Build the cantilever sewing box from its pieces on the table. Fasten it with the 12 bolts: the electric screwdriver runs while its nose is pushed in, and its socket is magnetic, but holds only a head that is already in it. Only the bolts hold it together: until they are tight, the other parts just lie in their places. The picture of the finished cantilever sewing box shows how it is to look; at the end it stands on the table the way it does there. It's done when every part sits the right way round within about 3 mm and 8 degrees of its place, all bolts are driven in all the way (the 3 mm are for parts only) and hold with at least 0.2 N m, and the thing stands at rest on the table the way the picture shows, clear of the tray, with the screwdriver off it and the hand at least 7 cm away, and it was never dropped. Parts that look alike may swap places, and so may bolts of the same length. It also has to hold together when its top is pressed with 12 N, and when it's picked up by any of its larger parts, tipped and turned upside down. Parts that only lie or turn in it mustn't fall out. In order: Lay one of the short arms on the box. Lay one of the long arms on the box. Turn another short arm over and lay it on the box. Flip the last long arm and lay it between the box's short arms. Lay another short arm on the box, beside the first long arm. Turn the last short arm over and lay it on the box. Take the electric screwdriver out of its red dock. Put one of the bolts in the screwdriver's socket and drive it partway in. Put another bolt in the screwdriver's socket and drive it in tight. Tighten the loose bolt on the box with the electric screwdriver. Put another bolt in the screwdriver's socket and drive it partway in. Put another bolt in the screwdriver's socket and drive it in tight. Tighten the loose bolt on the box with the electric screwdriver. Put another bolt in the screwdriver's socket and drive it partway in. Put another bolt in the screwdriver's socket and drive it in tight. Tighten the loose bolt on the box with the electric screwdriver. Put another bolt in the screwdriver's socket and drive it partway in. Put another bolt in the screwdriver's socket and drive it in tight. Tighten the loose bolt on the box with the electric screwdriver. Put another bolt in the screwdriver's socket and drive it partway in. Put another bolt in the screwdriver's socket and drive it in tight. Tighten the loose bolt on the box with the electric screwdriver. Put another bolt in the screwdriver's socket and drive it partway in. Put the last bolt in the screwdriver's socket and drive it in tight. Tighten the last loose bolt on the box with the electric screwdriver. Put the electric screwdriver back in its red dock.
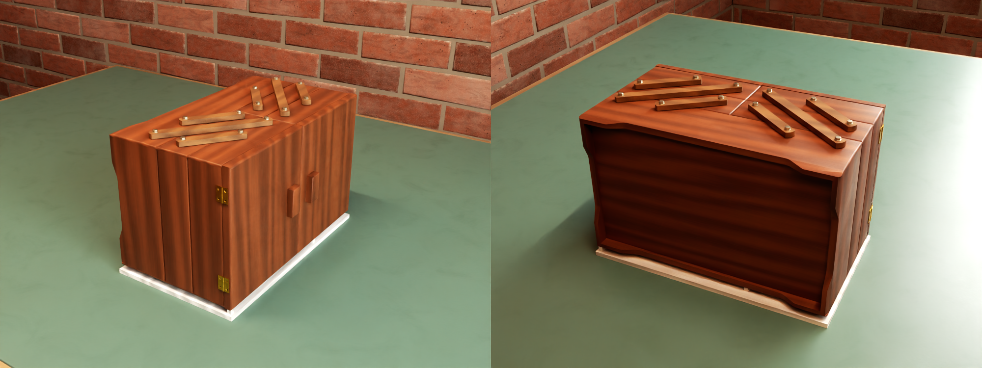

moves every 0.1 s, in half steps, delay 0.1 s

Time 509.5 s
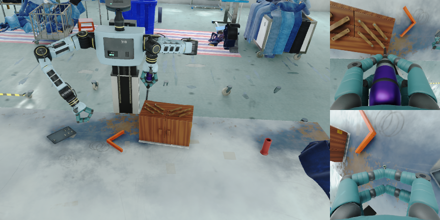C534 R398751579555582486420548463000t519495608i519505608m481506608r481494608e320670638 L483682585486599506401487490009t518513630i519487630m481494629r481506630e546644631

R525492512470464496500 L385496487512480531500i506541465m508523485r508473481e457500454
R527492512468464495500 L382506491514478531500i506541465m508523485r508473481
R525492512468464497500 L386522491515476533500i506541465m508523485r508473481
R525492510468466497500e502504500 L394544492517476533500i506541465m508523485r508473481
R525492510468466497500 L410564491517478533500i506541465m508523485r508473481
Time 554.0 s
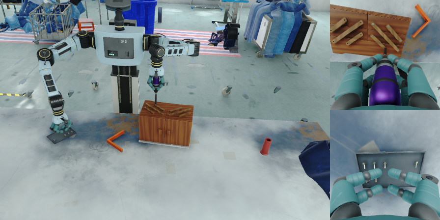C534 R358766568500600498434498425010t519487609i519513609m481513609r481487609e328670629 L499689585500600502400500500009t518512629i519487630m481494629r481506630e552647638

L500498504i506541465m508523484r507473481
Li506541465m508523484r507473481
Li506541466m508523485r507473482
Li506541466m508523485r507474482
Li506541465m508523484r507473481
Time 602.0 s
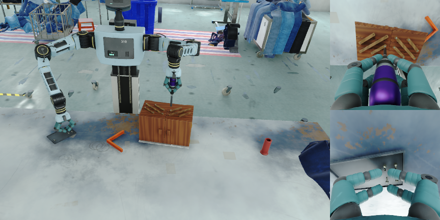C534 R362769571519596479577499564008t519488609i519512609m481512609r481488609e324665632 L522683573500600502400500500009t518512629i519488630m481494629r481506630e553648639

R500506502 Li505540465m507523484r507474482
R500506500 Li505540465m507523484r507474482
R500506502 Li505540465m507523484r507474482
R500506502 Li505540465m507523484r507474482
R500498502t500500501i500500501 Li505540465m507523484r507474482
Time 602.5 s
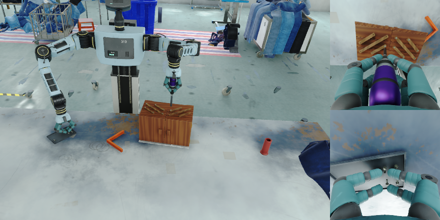C534 R362770571519596479577499564008t519488608i519512608m481512609r481488609e324666632 L522683573500600501400500500009t518512629i519488630m481494629r481506630e553648639

Li505540465m507523484r507474482
Li505540465m507523484r507474482
Rt500500501 Li505540465m507523484r507474482
Li505540465m507523484r507474482
Li505540465m507523484r507474482
Li505540465m507523484r507474482
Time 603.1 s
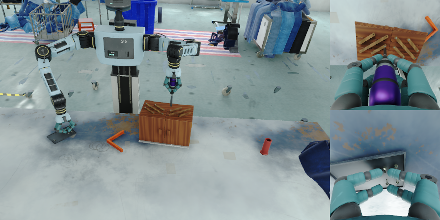C534 R362770571518596479577499564007t519488609i519512609m481512609r481488609e324666632 L522683573500600501400500500009t518512629i519488630m481494629r481506630e553648639

R500502502 Li505540465m507523484r507474482
R498504502 Li505540465m507523484r507474482
Rt500505500i500495500m500495500r500505500 Li505540465m507523484r507474482
Li505540465m507523484r507474482
R500504504t500505500i500495500m500495500r500505500 Li505540465m507523484r507474482
Rt500504500i500495500m500496500r500505500 Li505540465m507523484r507474482
Rt500501499i500498499m500498498r500502498 Li505540465m507523484r507474482
R500502502t500502499i500497498m500495497r500504497 Li505540465m507523484r507474482
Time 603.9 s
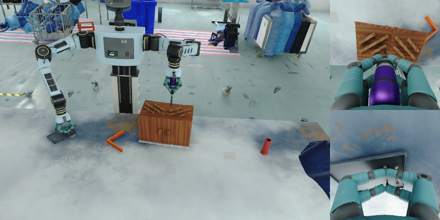C534 R362771571518596479577499564000t519495608i519506608m481507610r481493609e324666632 L522683573500600502400500500009t518512629i519488630m481494629r481506630e553648639

R498500500 Li505540465m507523484r507474482
R492498495 Li505540465m507523484r507474482
R489498491 Li505540465m507523484r507474482
R485498489t500502499i500497498m500496497r500505497 Li505540465m507523484r507474482
R483498489i500496498m500495497 Li505540465m507523484r507474482
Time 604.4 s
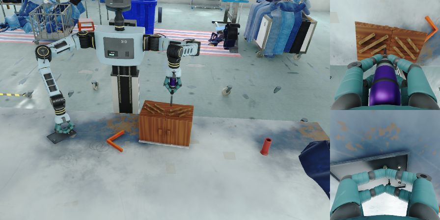C534 R360770570519596479577499564000t519495608i519506608m481505609r481493609e324666632 L522683573500600502400500500009t518512629i519488630m481494629r481506630e553648639

R483498489t500503498m500494496r500506496 Li505540465m507523484r507474482
R487496491i500495497 Li505540465m507523484r507474482
Li505540465m507523484r507474482
R496500500506500504500t500502499i500497498m500497498r500503498 Li505540465m507523484r507474482
R498502502517500513500t500501500i500500499m500499500r500501500 Li505540465m507523484r507474482
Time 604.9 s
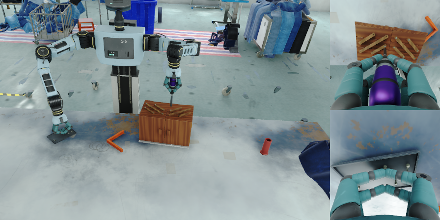C534 R358770568518596480577499564000t519495608i519505608m481505609r481494609e324667632 L522683573500600502400500500009t518512629i519488630m481494629r481506630e553648639

R498504502528500522500t500498500i500502500m500502500r500498500 Li505540465m507523484r507474482
R500506504536500529500t500495500i500504500m500504500r500496500 Li505540465m507523484r507474482
R500506502534500527500t500494500i500505500m500506499r500496499 Li505540465m507523484r507474482
Rt500495501 Li505540465m507523484r507474482
Ri500503501m500503500r500498500 Li505540465m507523484r507474482
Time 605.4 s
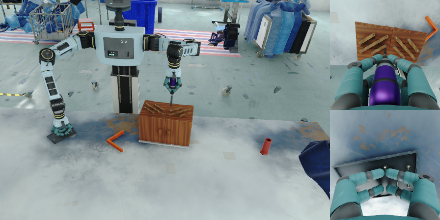C534 R357772568503600501577498563004t519490609i519510608m481511609r481489609e334668623 L522683573500600502400500500009t518512629i519488630m481494629r481506630e553648639

R500498504 Li505540465m507523484r507474482
Rt500499500 Li505540465m507523484r507474482
Li505540465m507523484r507474482
Li505540465m507523484r507474482
Li505540465m507523484r507474482
Li505540465m507523484r507474482
Li505540465m507523484r507474482
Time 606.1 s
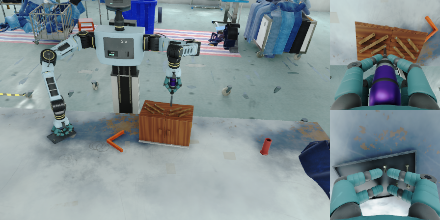C534 R357772568501600502577498563007t519488609i519511609m481512609r481489609e334668623 L522683573500600502400500500009t518512629i519488630m481494629r481506630e553648640

Li505540465m507523484r507474482
Li505540465m507523484r507474482
Li505540465m507523484r507474482
Li505540465m507523484r507474482
Li505540465m507523484r507474482
R500504502 Li505540465m507523484r507474482
R500510502t500504500i500496500m500497500r500503500 Li505540465m507523484r507474482
R500512502t500505500i500495500m500496500r500504500 Li505540465m507523484r507474482
Rt500505500i500495500m500496501r500504501 Li505540465m507523484r507474482
Rt500504500i500496500m500496501r500504501 Li505540465m507523484r507474482
Rt500503501i500497501m500497502r500503502 Li505540465m507524484r507474482
Rt500501500i500498499m500499500r500501500 Li505540465m507524484r507474482
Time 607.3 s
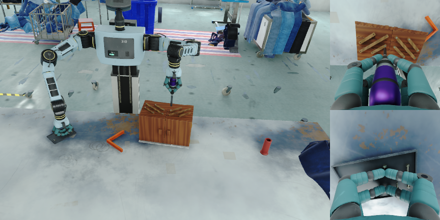C534 R357772568502600501577498563000t519495609i519505609m481506608r481494608e335669623 L522683573499600501400499500009t518512629i519488630m481494629r481506630e553648639

Rt500501499i500497498m500498499r500502499 Li505540465m507523484r507474482
Li505540465m507523484r507474482
R498508504t500502499m500497499r500503499 Li505540465m507523484r507474482
R498506504 Li505540465m507524484r507474482
Li505540465m507524484r507474482
R498504504i500497499 Li505540465m507523484r507474482
Li505540465m507523484r507474482
Li505540465m507523484r507474482
R498502506 Li505540465m507524484r507474482
Li505540465m507524484r507474482
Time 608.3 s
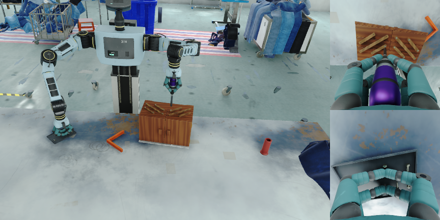C534 R357772568502600501577498563000t519495608i519505608m481506607r481494608e335669623 L522683573500600502400500500009t518512629i519488630m481494629r481506630e553648639

R498500506 Li505540465m507523484r507474482
Li505540465m507523484r507474482
R498498506 Li505540465m507523484r507474482
Ri500496497m500496498r500504498 Li505540465m507524484r507474482
Rt500503498i500495497m500495497r500505497 Li505540465m507524484r507474482
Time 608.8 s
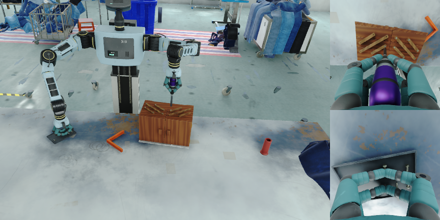C534 R357772569501600502577498563000t519495608i519505608m481506608r481494608e334668623 L522683573500600502400500500009t518512629i519488630m481494629r481506630e553648639

R500494502 Li505540465m507523484r507474482
R500490502 Li505540465m507523484r507474482
R500486502 Li505540465m507524484r507474482
R498484502 Li505540465m507524484r507474482
R498482502 Li505540465m507524484r507474482
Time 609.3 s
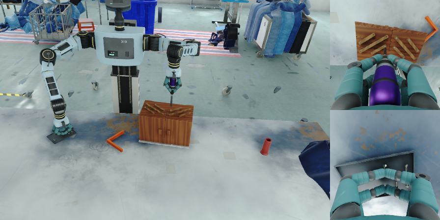C534 R357770569501600502577498563000t519495608i519504608m481506608r481494608e333667623 L522683573500600502400500500009t518512629i519488630m481494629r481506630e553648639

R500480502 Li505540465m507523484r507474482
R500482502 Li505540465m507523484r507474482
Li505540465m507524484r507474482
Li505540465m507524484r507474482
Li505540465m507524484r507474482
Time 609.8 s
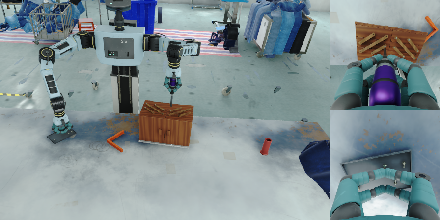C534 R357767569501600502577498563000t519495608i519504608m481506608r481494608e332666624 L522683573500600502400500500009t518512629i519488630m481494629r481506630e553648640

Li505540465m507523484r507474482
Li505540465m507523484r507474482
Li505540465m507524484r507474482
Li505540465m507524484r507474482
Li505540465m507524484r507474482
Li505540465m507523484r507474482
Li505540465m507523484r507474482
Li505540465m507524484r507474482
Li505540465m507524484r507474482
Li505540465m507524484r507474482
R500488504500494498500 L492496503i505540465m507524484r507474482
R502472504498484496500 L484496505500502502500i505540465m507524484r507474482
R508466505498472494500 L477496506502502504500i505540465m507524484r507474482
R513470507497462492500 L473496506502502506500i505540465m507524484r507474482
R519480508497456490500 L469496506502502506500i505540465m507524484r507474482
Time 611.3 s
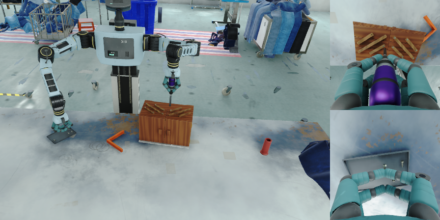C534 R358763569504600501570497571000t519495608i519504608m481506608r481494608e330663625 L519683573498600502400498501009t518512629i519488630m481494629r481506630e552648639

R523486510495454490500 L465496505501504508500i505540465m507524484r507474482
R525490510495452488500 L461496505501504508500i505540465m507524484r507474482
R523492512493452487500 L457494507501504508500i505540465m507524484r507474482
R525492512493452489500e494496506 L453494506501504508500i505540465m507524484r507474482
R523494512493454489500 L451494506501506510500i505540465m507524484r507474482
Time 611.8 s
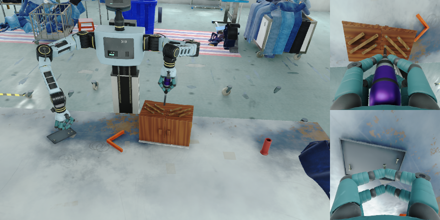C534 R363761570511599500542495591000t519495608i519504608m481506608r481494608e327663628 L512683574493600503400493503009t518512629i519488630m481494629r481506630e551648637

R523492512491454489500 L451494506503506510500i505540465m507524484r507474482
R523492510491454489500 L449494508503506510500i505540465m507524484r507474482
R523492510491454489500 L449496508503504510500i505540465m507524484r507474482
R523494508489454491500 L447498510501504512500i505540465m507524484r507474482
R523494510489454491500 L447498508501504512500i505540465m507524484r507474482
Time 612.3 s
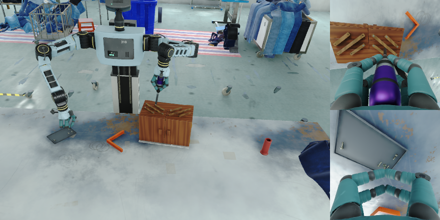C534 R368759572519598499509500600000t519495608i519504608m481506608r481494608e326663629 L501682575486599506401486507009t518512629i519488630m481494629r481506630e549648633

R523492510487454491500 L449498508501506512500i505540465m507524484r507474482
R523492510487454491500 L449498508501506510500i505540465m507524484r507474482e487496485
R523492510487454491500 L449498508501504510500i505540465m507524484r507474482
R523492510485454491500 L449496508501504510500i505540465m507524484r507474482
R523492510485454491500 L449496508501504510500i505540465m507524484r507474482
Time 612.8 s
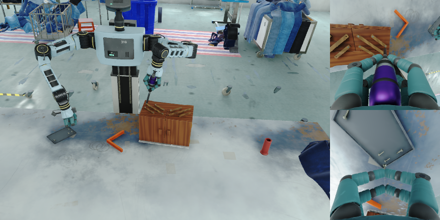C534 R374758573525597497476510597000t519495608i519504608m481506608r481494608e324664631 L490683576479597507403478510009t518512629i519488630m481494629r481506630e546648631

R525492510485454491500 L449496508501506512500i505540465m507524484r507474482
R523492510483456491500e498500504 L449496506501506512500i505540465m507524484r507474482
R523492510483456493500 L449498506501506512500i505540465m507524484r507474482
R523490510481456492500 L449498506501504510500i505540465m507524484r507474482
R525492510481456492500 L449498506501504510500i505540465m507524484r507474482
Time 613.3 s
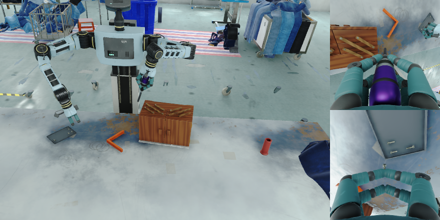C534 R379757575533594495447523581000t519495608i519504608m481506608r481494608e323664633 L479682577471595510406470514009t518512629i519488630m481494629r481506630e543648627

R525492510481456492500 L449496506501504512500i505540465m507524484r507474482
R523492510481456492500 L449496508501504512500i505540465m507524484r507474482
R523494510478456494500 L449498508501504512500i505540465m507524484r507474482
R523494508478456494500 L453504508501506512500i505540465m507524484r507474482
R525494508476458494500i500495496 L455510506501506512500i505540465m507524484r507474482
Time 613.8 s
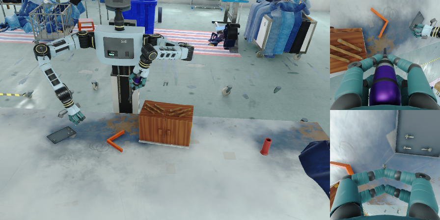C534 R385755576539592493425536556000t519495608i519504608m481506608r481494608e322665634 L468682578464593512409463516009t518512629i519488630m481494629r481506630e540650624

R525492508476458494500 L455514506501506512500i505540465m507524484r507474482
R525492510476458494500 L455516506501506512500i505540465m507524484r507474482
R525492512476458494500 L455520506501506514500i505540465m507524484r507474482
R525494512474458494500 L459526507501504514500i505540465m507524484r507474482
R525494512474460494500 L463530507499504514500i505540465m507524484r507474482
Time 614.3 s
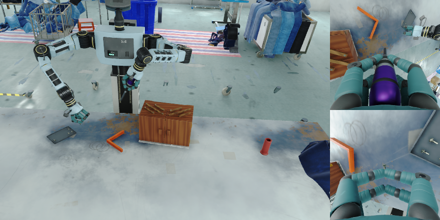C534 R390754578545589490414546523000t519495608i519504608m481506608r481494608e321666636 L458686579457589515413455520009t518512629i519488630m481494629r481506630e537653621

R525494512474460494500 L467534505499504512500i505540465m507524484r507474482
R525492510472460494500 L469538506499504512500i505540465m507524484r507474482
R523492510472460496500 L474540504499504512500i505540465m507524484r507474482
R525492510472460496500 L478542504499504512500i505540465m507524484r507474482
R525492510472462496500 L480544504499504512500i505540465m507524484r507474482
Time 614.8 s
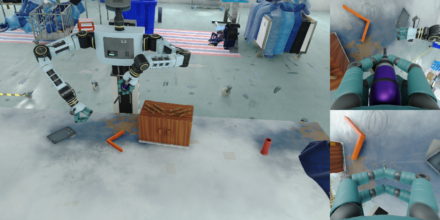C534 R395752579551585488414550488000t519495608i519504608m481506608r481494608e321668637 L451694579450585516418447522009t518512629i519488630m481494629r481506630e536658620

R525492510470462496500 L482546505501504512500i505540465m507524484r507474482
R525492508468462495500 L484546505499504512500i505540465m507524484r507474482
R525492508468462495500e502504498 L484544503499504510500i505540465m507524484r507474482
R525492508468462495500 L482540505499504508500i505540465m507524484r507474482
R525492508468464497500 L480538504499502508500i505540465m507524484r507474482
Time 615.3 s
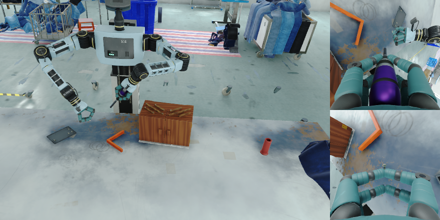C534 R401751581558580485424546454000t519495608i519504608m481506608r481494608e321669638 L447704580443580518424441525009t518512629i519488630m481494629r481506630e535664620

R525494510468464497500 L481536507499502508500i505540465m507524484r507474482
R525494510468464497500 L481534509500502506500i505540465m507524484r507474482
R525492510466464497500 L483532509500502504500i505540465m507524484r507474482
R523492510466466497500 L483528509i505540465m507524484r506474482
R523492510464466497500 L483524507500500502500i505540465m507524484r506474482e490508495
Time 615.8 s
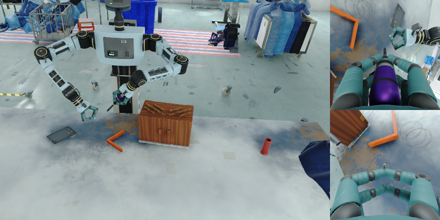C534 R406749582563575482441533426000t519495608i519504608m481506608r481494608e321672639 L442712581440578519427437526009t518512629i519488630m481494629r481506630e533669620

R523494510464466497500 L481522507500500502500i505540465m507524484r506474482
R523494510464468497500 L481522507i505540465m507524484r506474482
R523496510464468497500 L483520507498500502500i505540465m507524484r506474482
R523502510464468497500 L487516507i505540465m507524484r506474482
R519514508466472499500 L489512507i505540465m507524484r506474482
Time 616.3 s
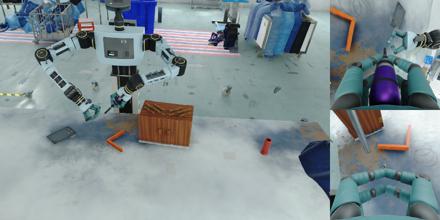C534 R411748584569569479461512409000t519495608i519504608m481506608r481494608e321675640 L438718581439577519427436526009t518512629i519488630m481494629r481506630e531671619

R511526507472478500500 L492510505i505540465m507524484r506474482
R506526504482486499500 L494508504i505540465m507524484r506474482
Li505540465m507524484r506474482
Li505540465m507524484r506474482
Li505540465m507524484r506474482
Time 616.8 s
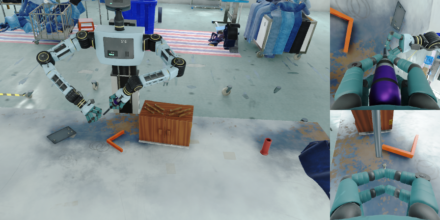C534 R413752585572565478473497404000t519495608i519504608m481506608r481494608e322680641 L437720582439577519428436527009t518512629i519488630m481494629r481506630e531671619

R500500502 L502496504i505540465m507524484r506474482
Li505540465m507524484r506474482
Li505540465m507524484r506474482
R502498502500500502500 Li505540465m507524484r506474482
Li505540465m507524484r506474482
R502498502 Li505540465m507524484r506474482
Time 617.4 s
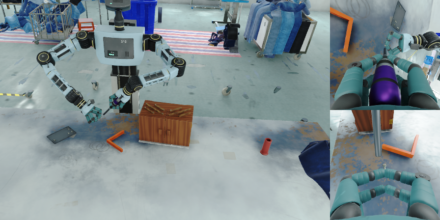C534 R413753585572566478473497404000t519495608i519504608m481506608r481494608e322679641 L437720582439577519428436527009t518512629i519488630m481494629r481506630e531671619

Li505540465m507524484r506474482
Li505540465m506524484r506474482
Li505540465m506524484r506474482
Li505540465m506524484r506474482
Li505540465m506524484r506474482
Li505540465m506524484r506474482
Li505540465m506524484r506474482
Li505540465m506524484r506474482
Li505540465m506524484r506474482
Li505540465m506524484r506474482
Li505540465m506524484r506474482
Li505540465m506524484r506474482
Li505540465m506524484r506474482
Li505540465m506524484r506474482
Li505540465m506524484r506474482
L498500500500502500500i505540465m506524484r506474482
L493504493498504500500i505540465m506524484r506474482
L487508491496506500500i505540465m506524484r506474482
L485510491i505540465m506524484r506474482
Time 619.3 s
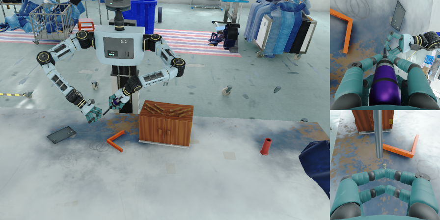C534 R413753585572566478473497404000t519495608i519504608m481506608r481494608e322679641 L436721581439577519428436528009t518512629i519488630m481494629r481506630e529672618

L488508495i505540465m506524484r506474482
L492504499i505540465m506524484r506474482
Li505540465m506524484r506474482
Li505540465m506524484r506474482
Li505540465m506524484r506474482
Li505540465m506524484r506474482
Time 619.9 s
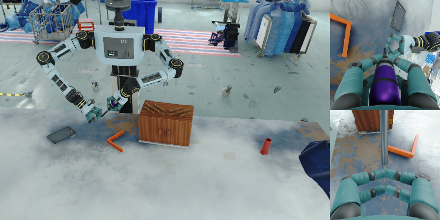C534 R413753585572566478473497404000t519495608i519504608m481506608r481494608e322679641 L434722580440577519428437530009t518512629i519488630m481494629r481506630e527673617

Li505540465m506524484r506474482
Li505540466m506524484r506474482
Li505540466m506524484r506474482
Li505540465m506524484r506474482
Li505540465m506524484r506474482
Rt500504497i500494495m500494496r500506496 Li505540466m506524484r506474483
R500498502t500506495i500491492m500490493r500510493 Li505540466m506524484r506474483
R500496500t500507495i500490491m500489492r500511492 Li505540466m506524484r506474482
R502496500 Li505540466m506524484r506474482
Li505540466m506524484r506474482
R504498504i500489491 Li505540466m506524484r506474483
Li505540466m506524484r506474483
